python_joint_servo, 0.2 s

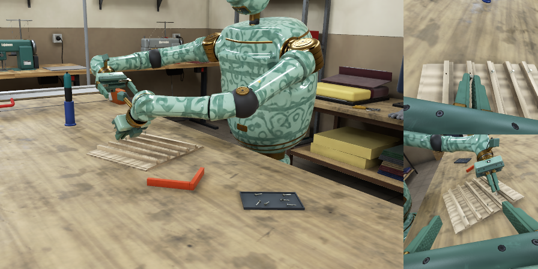R joints 75 66 -64 83 -61 90 -113, 534 -277 166, 0 92 -40, 100 0 0, 110. L joints 79 9 -71 58 -97 61 -70, 630 -87 57, 7 -78 -63, -100 -9 0, 6. Torso joints 213. Base. Camera 1206 1175 439, -57 -78 -26, -81 58 2
right.servo_j([1.311, 1.144, -1.123, 1.447, -1.073, 1.564, -1.965])
right.gripper.move(0.110)
left.servo_j([1.379, 0.151, -1.235, 1.014, -1.686, 1.066, -1.217])
left.gripper.move(0.006)
torso.move(0.213)
base.move(0.000, 0.000, 0.000)

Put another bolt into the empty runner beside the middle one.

left.servo_j([1.380, 0.122, -1.238, 0.982, -1.687, 1.059, -1.222])
left.gripper.move(0.000)
